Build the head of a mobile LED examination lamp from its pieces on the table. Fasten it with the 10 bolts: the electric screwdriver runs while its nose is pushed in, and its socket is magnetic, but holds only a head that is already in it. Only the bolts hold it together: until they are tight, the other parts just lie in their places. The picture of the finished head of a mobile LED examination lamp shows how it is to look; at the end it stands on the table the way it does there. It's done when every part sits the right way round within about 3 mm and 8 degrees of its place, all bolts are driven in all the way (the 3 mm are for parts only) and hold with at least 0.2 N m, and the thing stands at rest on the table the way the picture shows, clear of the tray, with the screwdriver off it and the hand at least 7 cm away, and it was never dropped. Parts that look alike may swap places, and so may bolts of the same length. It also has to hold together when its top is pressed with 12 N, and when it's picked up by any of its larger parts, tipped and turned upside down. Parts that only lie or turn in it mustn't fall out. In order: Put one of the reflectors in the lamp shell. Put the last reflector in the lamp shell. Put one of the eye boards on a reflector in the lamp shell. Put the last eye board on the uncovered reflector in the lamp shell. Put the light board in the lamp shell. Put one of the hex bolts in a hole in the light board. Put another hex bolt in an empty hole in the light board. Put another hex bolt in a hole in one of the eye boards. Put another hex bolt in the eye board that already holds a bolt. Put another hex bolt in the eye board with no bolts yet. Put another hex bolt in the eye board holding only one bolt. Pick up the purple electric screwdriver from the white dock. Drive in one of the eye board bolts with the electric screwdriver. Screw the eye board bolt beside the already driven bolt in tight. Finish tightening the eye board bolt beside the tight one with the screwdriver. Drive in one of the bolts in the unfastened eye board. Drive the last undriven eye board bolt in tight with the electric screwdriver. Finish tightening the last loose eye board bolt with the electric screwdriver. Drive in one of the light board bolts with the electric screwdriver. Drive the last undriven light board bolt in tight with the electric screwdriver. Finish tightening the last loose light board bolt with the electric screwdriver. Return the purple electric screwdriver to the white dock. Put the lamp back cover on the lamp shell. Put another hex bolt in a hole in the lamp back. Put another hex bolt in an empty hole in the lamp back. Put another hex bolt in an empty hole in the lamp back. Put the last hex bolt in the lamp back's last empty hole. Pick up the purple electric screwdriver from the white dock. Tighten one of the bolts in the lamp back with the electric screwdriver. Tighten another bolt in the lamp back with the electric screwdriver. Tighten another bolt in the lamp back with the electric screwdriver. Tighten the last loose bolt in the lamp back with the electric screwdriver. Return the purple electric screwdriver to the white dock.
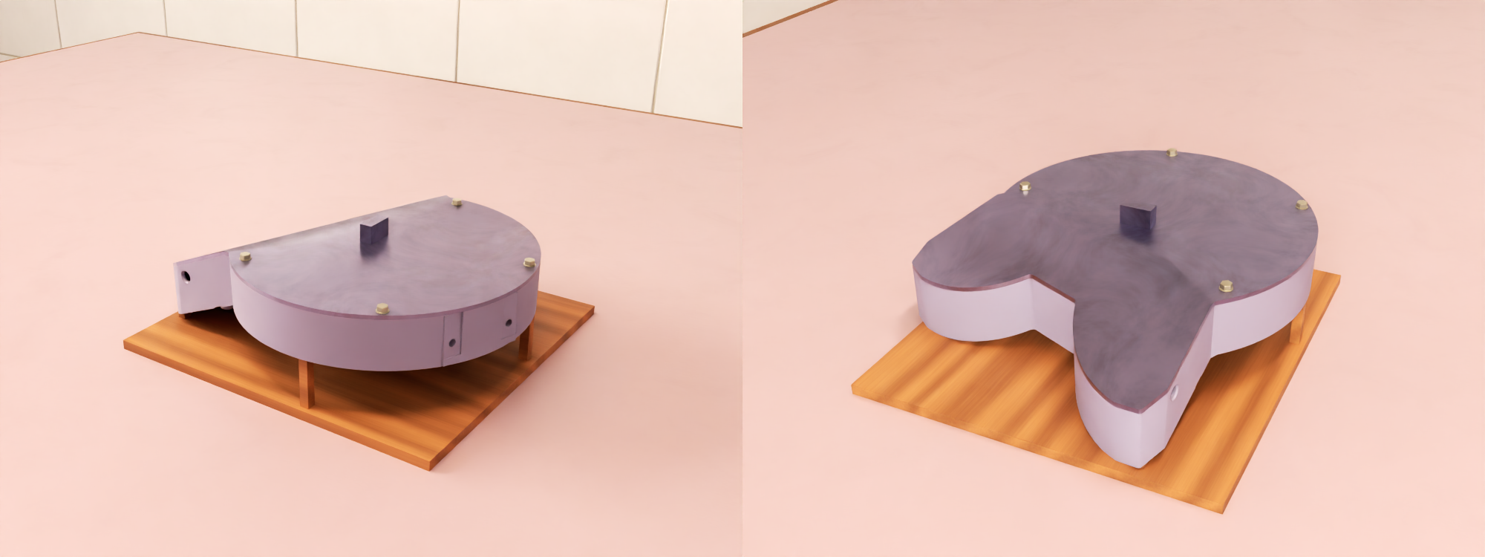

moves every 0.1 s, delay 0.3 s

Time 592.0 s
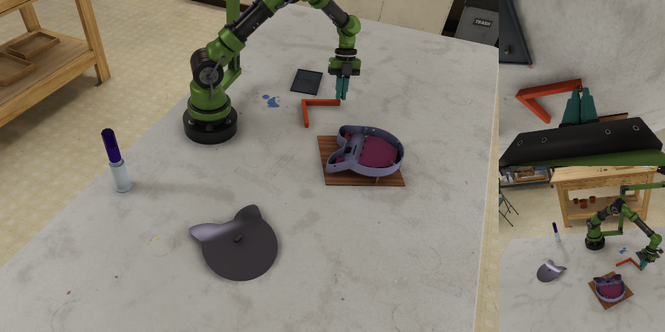C545 R583696530499594466600500499006e530597515

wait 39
R500495500e500499496
R501486500
R501476498
R500469496500499500500
R499469485501496500500
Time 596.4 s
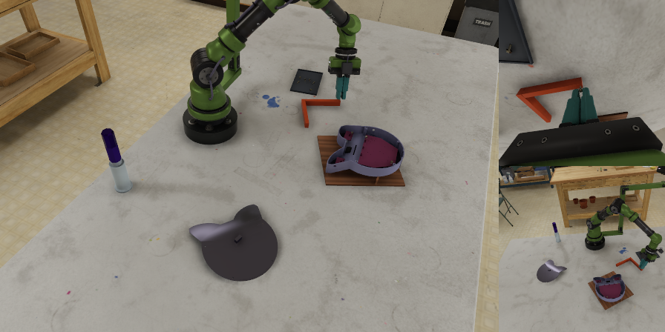C545 R583695530499594466600500499006e530596514

R499474468502493501500
R500482456502491501500
R502489452502489500500
R502492450501489500500
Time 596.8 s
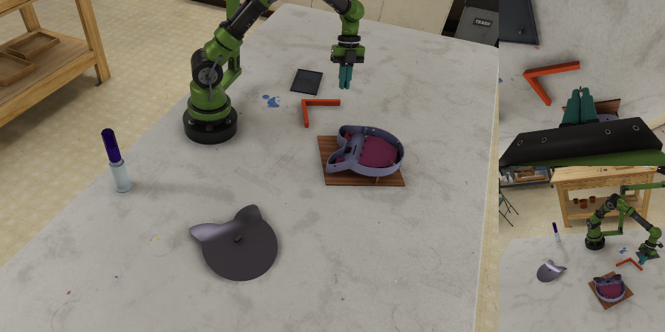C545 R583682525501594467600500503006e525591511

R502492448500489500500
R500491448499489500500
R498491448499489500500
R498495452498489499500
